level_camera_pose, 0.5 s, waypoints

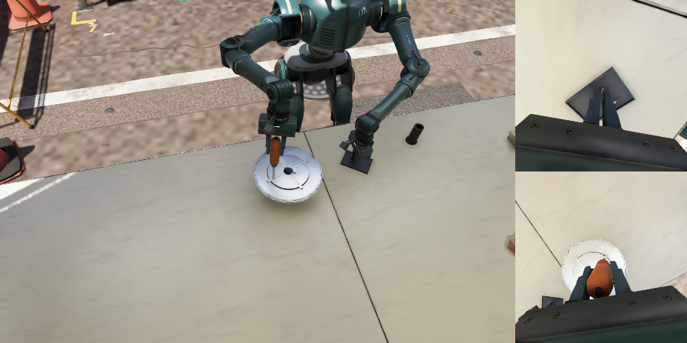R 57 879 682, -4 97 -26, -99 0 13, 32. L 390 1125 830, 0 100 0, -23 0 97, 7. Base. Camera 1914, 0 83 56, 100 0 0
R514720420496597474401500513032 L598781457500600500477500597007 B500500500

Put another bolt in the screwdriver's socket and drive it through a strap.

R514720421496597474401500513000 L598781457500600500477500597008
